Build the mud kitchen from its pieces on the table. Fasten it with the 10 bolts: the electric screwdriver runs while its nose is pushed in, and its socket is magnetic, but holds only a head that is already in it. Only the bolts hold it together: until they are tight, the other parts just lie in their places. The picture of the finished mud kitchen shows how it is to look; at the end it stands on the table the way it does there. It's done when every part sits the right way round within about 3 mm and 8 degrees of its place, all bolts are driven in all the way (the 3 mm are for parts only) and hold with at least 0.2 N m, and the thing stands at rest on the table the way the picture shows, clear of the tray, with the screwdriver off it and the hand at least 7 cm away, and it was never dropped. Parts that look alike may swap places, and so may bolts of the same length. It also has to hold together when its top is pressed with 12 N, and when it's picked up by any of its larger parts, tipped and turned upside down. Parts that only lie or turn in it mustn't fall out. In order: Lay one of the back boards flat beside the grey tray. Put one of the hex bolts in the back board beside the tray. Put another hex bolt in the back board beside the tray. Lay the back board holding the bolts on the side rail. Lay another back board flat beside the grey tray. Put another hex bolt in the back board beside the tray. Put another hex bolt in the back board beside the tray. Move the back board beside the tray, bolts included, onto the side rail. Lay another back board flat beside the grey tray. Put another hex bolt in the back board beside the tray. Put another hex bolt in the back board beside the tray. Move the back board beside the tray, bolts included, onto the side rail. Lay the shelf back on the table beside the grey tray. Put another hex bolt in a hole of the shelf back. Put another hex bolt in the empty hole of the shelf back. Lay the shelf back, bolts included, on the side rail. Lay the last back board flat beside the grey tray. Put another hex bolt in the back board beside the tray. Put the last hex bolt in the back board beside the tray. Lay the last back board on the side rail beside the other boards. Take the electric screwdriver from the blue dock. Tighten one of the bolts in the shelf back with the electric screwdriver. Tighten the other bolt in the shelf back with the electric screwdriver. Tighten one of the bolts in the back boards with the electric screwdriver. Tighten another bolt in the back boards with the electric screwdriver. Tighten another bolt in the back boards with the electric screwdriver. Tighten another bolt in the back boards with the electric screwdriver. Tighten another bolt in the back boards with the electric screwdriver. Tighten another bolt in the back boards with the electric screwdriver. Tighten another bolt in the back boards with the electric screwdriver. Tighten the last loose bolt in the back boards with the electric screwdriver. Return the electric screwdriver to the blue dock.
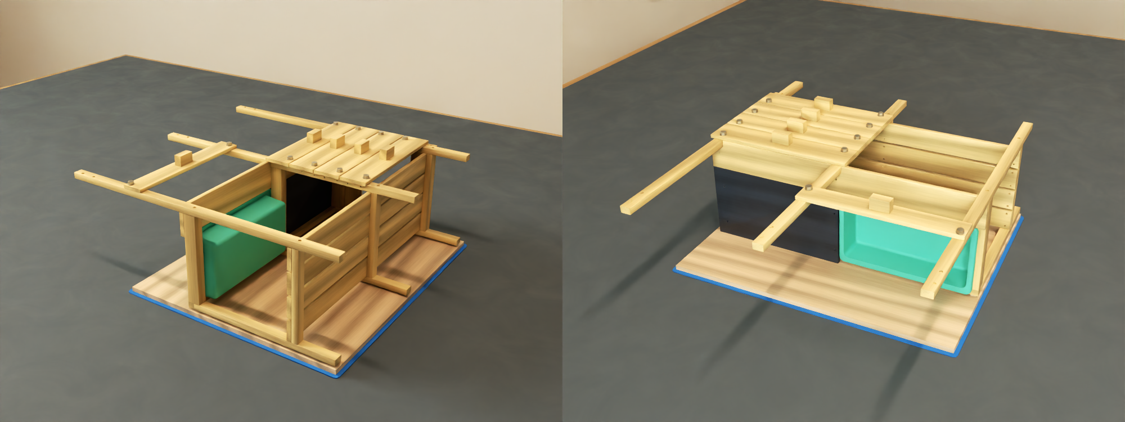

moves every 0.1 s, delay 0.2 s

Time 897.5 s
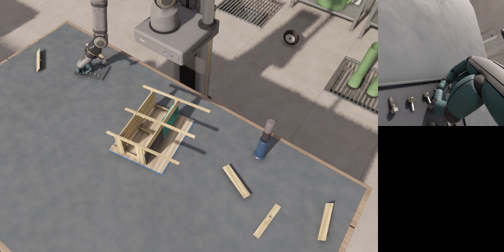C553 R378783538493599514409499458000t515533589i516545590m506537555e424661554

Rt501505498m500500498
hold
R500499499t501504498
R500496499t500503499i500497499
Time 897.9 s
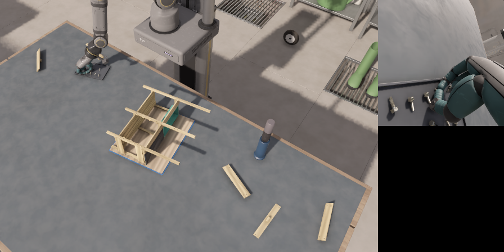C553 R378783538493599514409499458000t515534589i516545591m506537554e424661554

R500493500
R500490501t500502499
R500491501i500498499m500500501
hold
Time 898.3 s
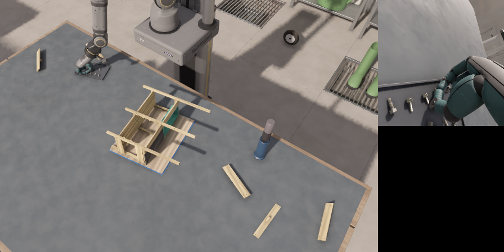C553 R378781538493599514409499458000t515534590i516545591m506537553e424660554

hold
Rm500500501
hold
Rm500500501
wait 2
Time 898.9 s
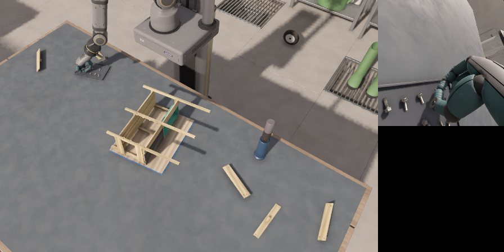C553 R378779538493599514409500458000t515534590i516545591m506537555e426658554

hold
hold
Rm500500501
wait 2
R501499500500499500500
R501499502502496499500
R502498505504492498500
R503496509506487498500
R504494511507483497500
R505494513508481497500
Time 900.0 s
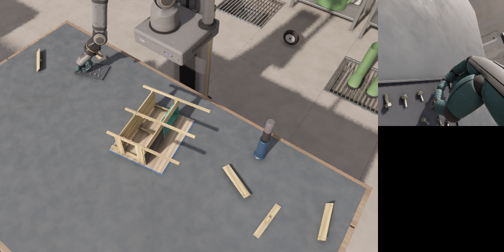C553 R379779539493599516411501454000t515534590i516545591m506537556e426658555

R504494513508480498500
R504496512508480499500
R504496512508480500500
R506496512508480501500
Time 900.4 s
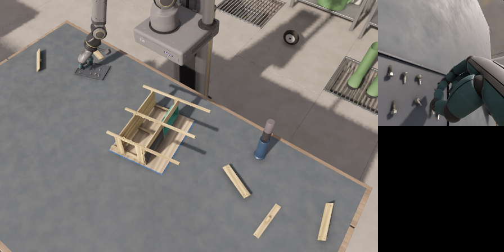C553 R380777543492597523422508438000t515534590i516545591m506537556e426655560

R506495512507480502500
R505495511506480503500
R505496512506480504500
R506496513505479505500
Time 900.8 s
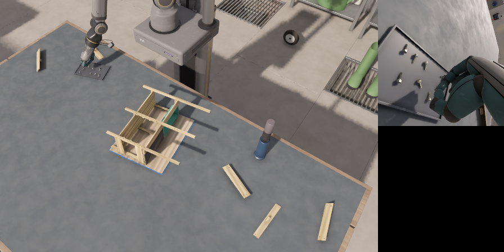C553 R381775548483594530443515419000t515534590i516545591m506537556e427653565

R506496513504479506500
R507496512502479506500
R507497512501480506500
R507497512500480507500
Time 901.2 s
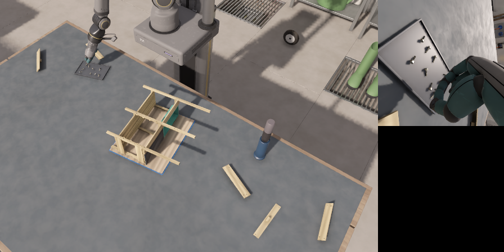C553 R382773552471591530462518409000t515534590i516545591m506537556e428651570

R506497512499480507500
R506496511498480507500
R505496510497480507500
R505497510497480507500
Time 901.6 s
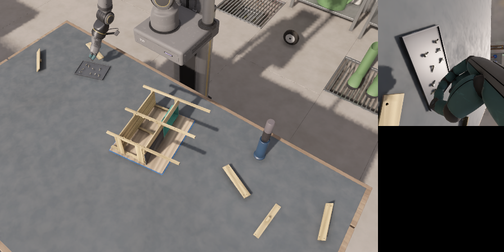C553 R384772556456587521485516402000t515534590i516545591m506537556e428651577

R505498510496480506500
R506498511495481506500
R506498510495481505500e497507518
R506498510494481505500
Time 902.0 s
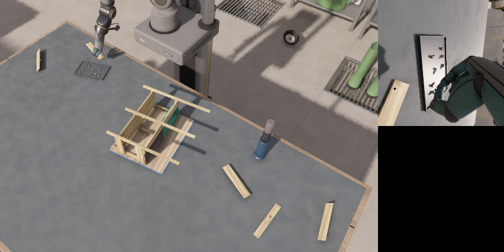C553 R386770560444583503512512401000t515534590i516545591m506537556e427652583

R505498509494480505500
R505498510493480505500
R505498509493481504500
R505499509493481503500
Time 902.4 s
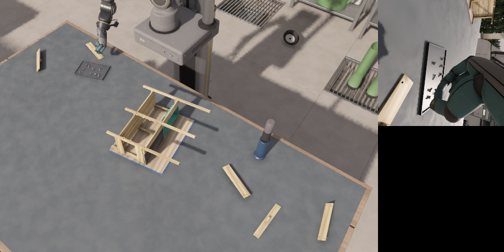C553 R388769563440578483535506407000t515534590i516545591m506537556e426655588

R505499508494482503500
R504499507495486503500
R503499504497491502500
R501499502
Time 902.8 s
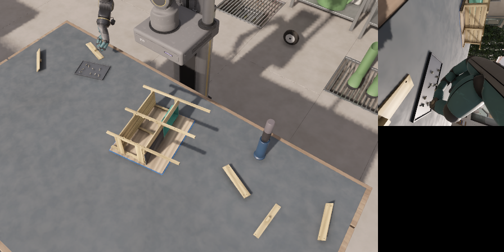C553 R390769565443574464554501416000t515534589i516545591m506537556e423659592

R500500500500498500500
hold
hold
hold
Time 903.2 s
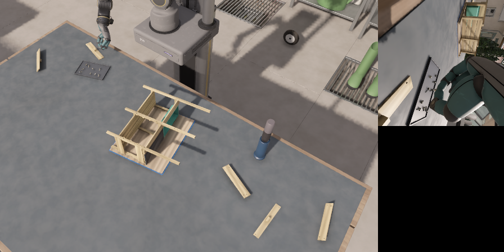C553 R391768567446571455563499423000t515534589i516545591m506537556e422661593

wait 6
R500503500
R500506500
R499513500
R499518500
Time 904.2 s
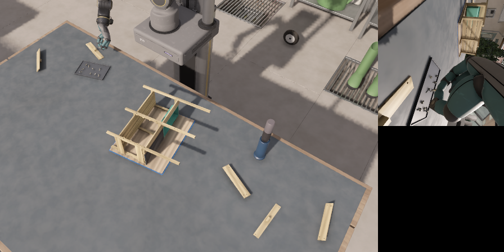C553 R391769567446571455564499423000t515534589i516545591m506537556e422661593

R499522500
R500521500
R500517500
R500511500
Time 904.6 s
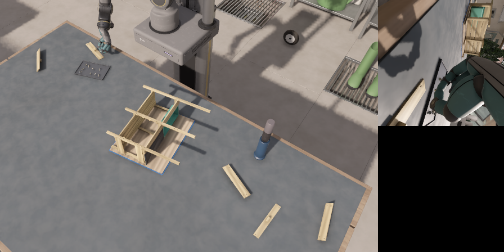C553 R391776567446571455564499423000t515534589i516545591m506537556e419666594

R499505500
hold
R500500500
hold
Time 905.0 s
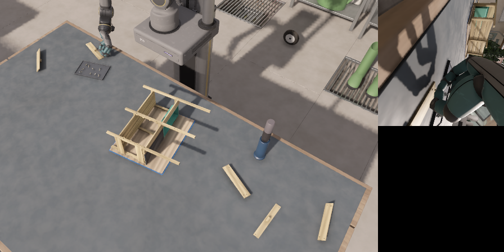C553 R391780567446571455564499423000t515534589i516545591m506537556e417670595

hold
hold
Rt500501500
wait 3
R499501498
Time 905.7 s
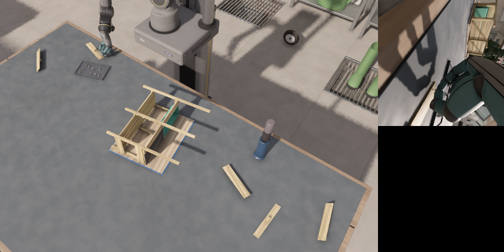C553 R391780567446571455564500423000t515534590i516545591m506537556e417670595

R499502497
hold
R500501499
R500501500
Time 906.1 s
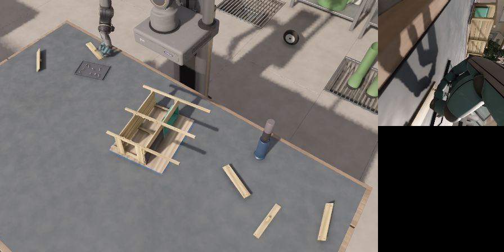C553 R391780567446571455564499423000t515534590i516545591m506537556e417670595

hold
R499500499
R499500498
hold
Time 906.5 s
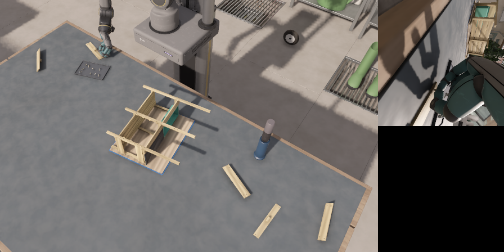C553 R391780567446571455564500423000t515534590i516545591m506537556e417671595

R499501498
R500501499
R500500500
R501500501
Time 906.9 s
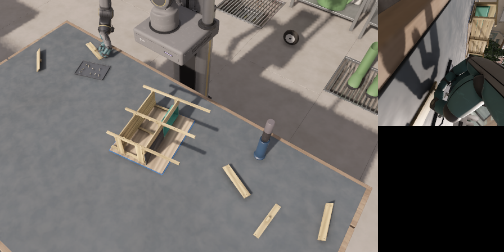C553 R390781566446571455564500423000t515534590i516545591m506537556e417671595

hold
R501500501
Rt500502499
R500500500
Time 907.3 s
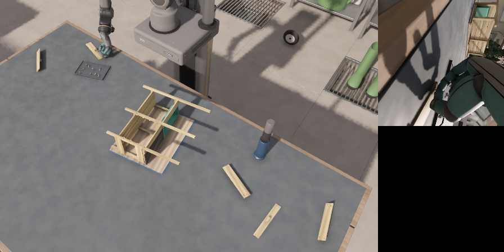C553 R390781566446571455564500423000t515534590i516545591m506537556e417671595

hold
R499500498
hold
hold
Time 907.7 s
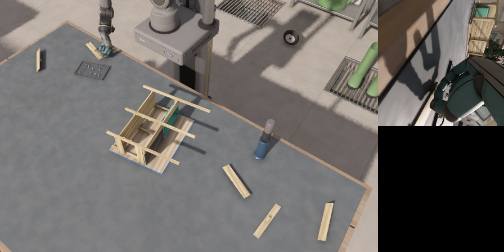C553 R391781567446571455564500423000t515534590i516545591m506537556e417671595

hold
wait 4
R500500500497500504500
R501500500494500508500
R502501500491500512500
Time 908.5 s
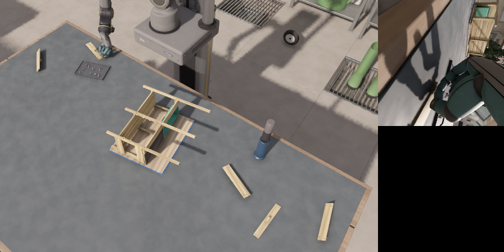C553 R390781566446571455564500423000t515534590i516545591m506537556e417671595

R502501500490500512500
R501501500490500513500
R500501500490500513500
R500501500490500513500
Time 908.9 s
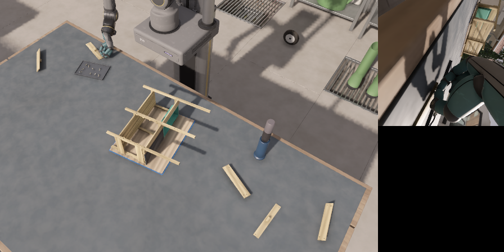C553 R391781566437557448564499423000t515534590i516545591m506537556e417675600

R501501501491500512500
R501501501494500509500
hold
R500500499499500501500
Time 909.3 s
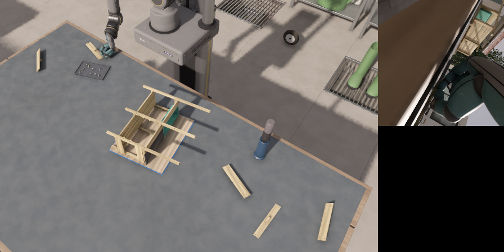C553 R391780567430542442564500423000t515534590i516545591m506537556e418682606

hold
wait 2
Rt500501500i500499500
Rt500499500i500501500
hold
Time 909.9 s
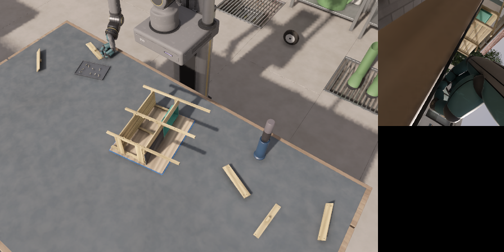C553 R391780567429537441564500423000t515534590i516545591m506537556e418684608

Rt500498500i500502500
Rt500497500i500503500
Rt500498500
Ri499502500
